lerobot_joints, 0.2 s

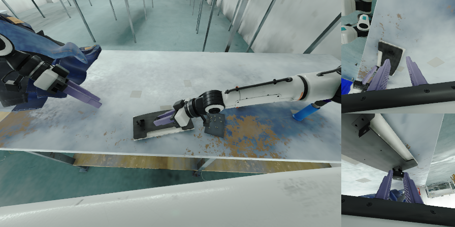R joints 87 42 -114 116 66 -19 -148, 431 15 89, 22 72 -66, -84 49 24, 29. L joints 62 57 -49 88 103 -92 151, 488 262 182, 0 -52 -85, 84 46 -28, 44. Torso joints 334. Base. Head -6 54. Camera 143 -8 533, 58 -6 -81, -10 -99 0
{"right_j1.pos": 87.1, "right_j2.pos": 41.7, "right_j3.pos": -114.1, "right_j4.pos": 115.7, "right_j5.pos": 65.5, "right_j6.pos": -19.4, "right_j7.pos": -148.3, "right_grip.pos": 23, "left_j1.pos": 62.1, "left_j2.pos": 57.5, "left_j3.pos": -48.9, "left_j4.pos": 88.4, "left_j5.pos": 103.0, "left_j6.pos": -92.3, "left_j7.pos": 150.7, "left_grip.pos": 34, "t1.pos": 333.8, "forward.pos": 0.0, "left.pos": 0.0, "turn_left.pos": 0.0, "pan.pos": -6.0, "tilt.pos": 54.0}

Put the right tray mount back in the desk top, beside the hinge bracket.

{"right_j1.pos": 96.8, "right_j2.pos": 36.5, "right_j3.pos": -128.7, "right_j4.pos": 111.9, "right_j5.pos": 73.9, "right_j6.pos": -5.0, "right_j7.pos": -156.6, "right_grip.pos": 0, "left_j1.pos": 57.6, "left_j2.pos": 58.7, "left_j3.pos": -47.7, "left_j4.pos": 91.2, "left_j5.pos": 104.5, "left_j6.pos": -86.8, "left_j7.pos": 155.1, "left_grip.pos": 34, "t1.pos": 342.9, "forward.pos": 0.0, "left.pos": 0.0, "turn_left.pos": 0.0, "pan.pos": -6.0, "tilt.pos": 54.0}
